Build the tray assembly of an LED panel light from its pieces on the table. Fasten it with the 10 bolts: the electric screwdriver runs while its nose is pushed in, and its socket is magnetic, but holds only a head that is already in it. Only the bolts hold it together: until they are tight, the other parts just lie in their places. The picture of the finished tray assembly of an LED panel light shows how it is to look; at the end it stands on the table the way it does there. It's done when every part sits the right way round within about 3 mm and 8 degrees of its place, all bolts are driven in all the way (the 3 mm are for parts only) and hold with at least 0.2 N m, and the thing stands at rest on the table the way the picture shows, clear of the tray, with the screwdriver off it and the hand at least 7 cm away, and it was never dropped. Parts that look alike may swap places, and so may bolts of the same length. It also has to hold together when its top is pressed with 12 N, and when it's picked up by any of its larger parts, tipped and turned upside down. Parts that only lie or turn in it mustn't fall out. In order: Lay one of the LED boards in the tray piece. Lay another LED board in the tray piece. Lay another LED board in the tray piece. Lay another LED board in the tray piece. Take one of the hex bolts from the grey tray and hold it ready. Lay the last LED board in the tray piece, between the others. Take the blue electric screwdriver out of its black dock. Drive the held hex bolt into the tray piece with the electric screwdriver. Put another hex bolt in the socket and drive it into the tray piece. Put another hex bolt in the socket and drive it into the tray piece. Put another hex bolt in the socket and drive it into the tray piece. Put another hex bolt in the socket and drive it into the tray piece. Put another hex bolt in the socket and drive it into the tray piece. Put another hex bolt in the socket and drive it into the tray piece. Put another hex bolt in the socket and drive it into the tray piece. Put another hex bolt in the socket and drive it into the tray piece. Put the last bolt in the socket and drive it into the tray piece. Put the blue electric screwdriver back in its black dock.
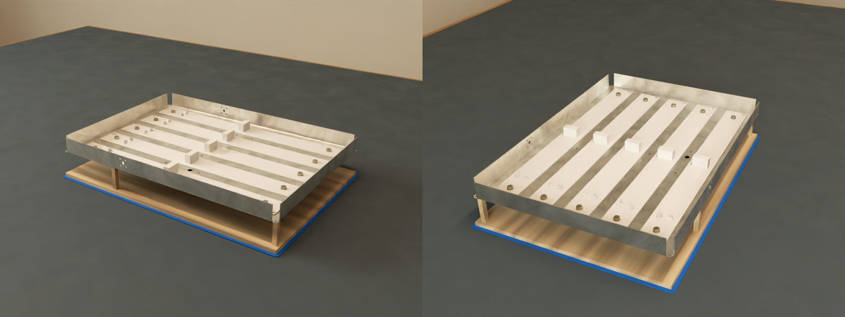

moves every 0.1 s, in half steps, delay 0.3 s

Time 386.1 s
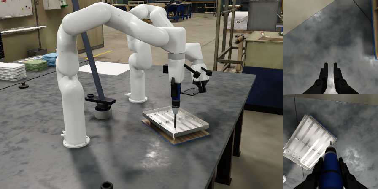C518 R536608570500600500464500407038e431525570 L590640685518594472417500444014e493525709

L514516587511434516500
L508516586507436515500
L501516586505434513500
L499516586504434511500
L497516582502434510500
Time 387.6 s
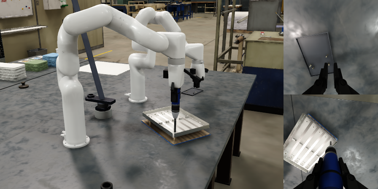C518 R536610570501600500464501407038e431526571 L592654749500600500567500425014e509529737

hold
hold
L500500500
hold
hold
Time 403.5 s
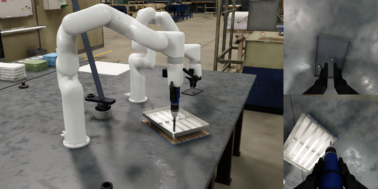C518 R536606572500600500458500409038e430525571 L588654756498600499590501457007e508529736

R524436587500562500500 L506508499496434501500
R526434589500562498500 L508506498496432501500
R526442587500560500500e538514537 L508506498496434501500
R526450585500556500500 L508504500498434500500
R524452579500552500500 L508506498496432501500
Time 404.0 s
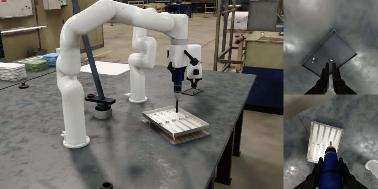C518 R541589593500600500419500441038e437527576 L590656756499600494598502517008e510530737

R518462556500540498500 L507506496496434499500
R512474536500526498500 L507506496498434498500
R508486517500514500500 L505506497498436498500
L505504497497440496500e498500498
L502510500498454498500
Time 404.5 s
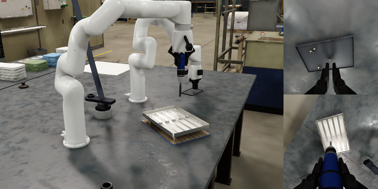C518 R546578612500600499402500482038e446531585 L592657755503600491571504570008e512530737

R500496500 L504514499500474498500
L502514500
L498506502500498500500
hold
hold
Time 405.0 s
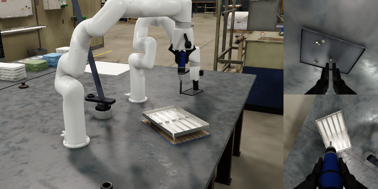C518 R547577613500600499401500485038e447532585 L593659755508599492538504592008e513530737

hold
L500500500
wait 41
L500500500500504500500
L500502498500512500500
L498504498500518500500
L496506499500522500500
L498506500500516500500
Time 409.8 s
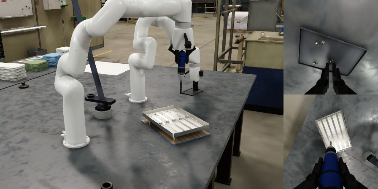C518 R547577613500600499401500485038e447532585 L593660755508599492540504592008e513531738

L500506498
L502506500500502500500
L500506500
hold
L498502500500500500492
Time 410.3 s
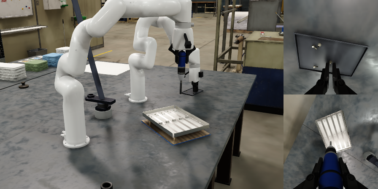C518 R547577613500600499401500485038e447532585 L592661755507599491551504586008e514531739

hold
hold
hold
L500502500
hold
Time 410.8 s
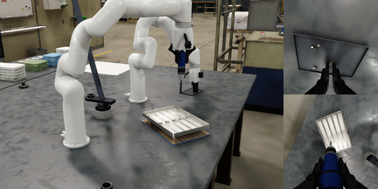C518 R547577613500600499401500485038e447532585 L592662755507599491552504585005e514531739

hold
hold
hold
hold
hold
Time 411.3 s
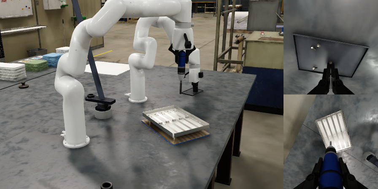C518 R547577613500600499401500485038e447532585 L592662755507599491552504585002e514531739

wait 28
L500494498500504500500
L498484498500508502500
L499470494502522502500
L499460486505538503500
L495464476505554503500
L490480469503562504500
L487492466503566504500
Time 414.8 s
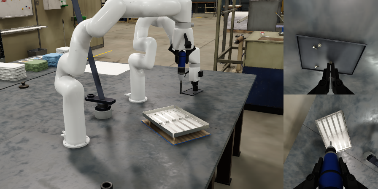C518 R547577613500600499401500485038e447532585 L592658754505600492561504579002e511529736

L490492463504566501500
L490492463504564501500
L488494464504564501500
L489494466504566501500
L491492467504568499500
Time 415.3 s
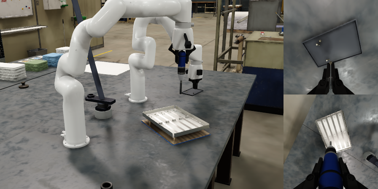C518 R547577613500600499401500485038e447532585 L589653746499600495594503534002e508528730

L489494468502566500500
L491494467504566499500
L491494467504564499500
L490494463502566498500
L491494465502566498500
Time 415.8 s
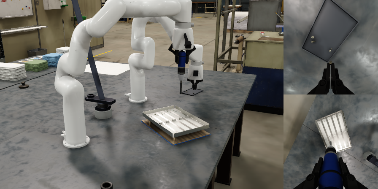C518 R547577613500600499401500485038e447532585 L587651736497600499597502475002e505526724

L491496465502566498500
L491494465501564496500
L488494462501566496500e476498464
L488494462501566496500
L490494463501568496500
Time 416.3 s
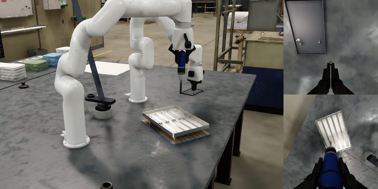C518 R547577613500600499401500485038e447532585 L584650727500600503566502425002e500525718

L490492463501568496500
L490492463499566496500
L490492463499564494500
L488494464499566494500
L487494458496566493500
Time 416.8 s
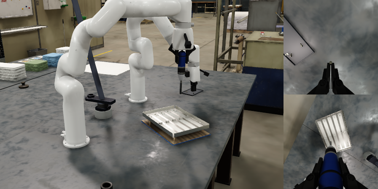C518 R547577613500600499401500485038e447532585 L581648717506600502512502401002e494525710

L487494456496566493500
L490490451494566491500
L490490449492564491500
L489488445490566490500e478502502
L486490442488564490500
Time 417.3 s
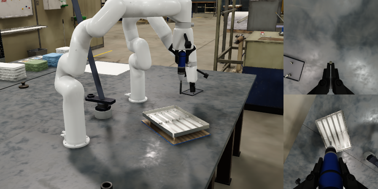C518 R547577613500600499401500485038e447532585 L578646707512599495454501411002e487525709

L483490438484564491500
L478492435482564491500
L478490431478564492500
L477486427474562493500
L478484423471558496500
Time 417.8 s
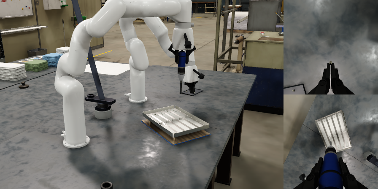C518 R547577613500600499401500485038e447532585 L574644692513597477413500451002e482525711

L477486419469558498500
L474484411466558503500
L470482406462556506500
L470480402459550510500
L468480396456548515500
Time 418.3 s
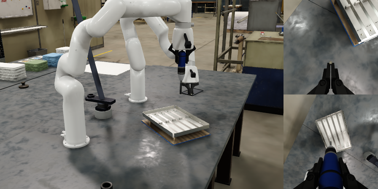C518 R547577613500600499401500485038e447532585 L568640672498587452400500503002e488525715

L471476398457544519500
L469474400456540523500
L471474408461534526500e604530497
L472478416464530526500
L480482433471522520500
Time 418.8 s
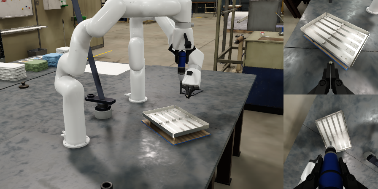C518 R547577613500600499401500485038e447532585 L561635646464564432411499546002e509527714

L484492454481516516500
L493496477
hold
L500498498
hold
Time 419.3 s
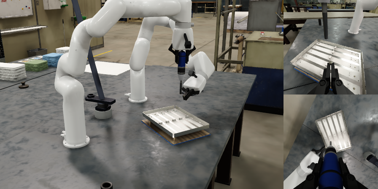C518 R547577614500600499401500485038e447532585 L555631628440538429423498564002e526534713

hold
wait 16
R503496504
R504498511
R511500522
R518504537
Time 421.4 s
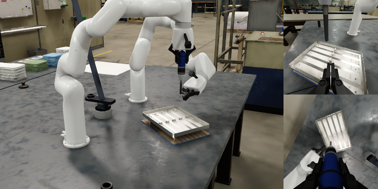C518 R547577614500600499401500485038e447532585 L555630628440537429423498564002e526534713

R522508547
R522514547
R517516535502500498500
R508516521
R503510504
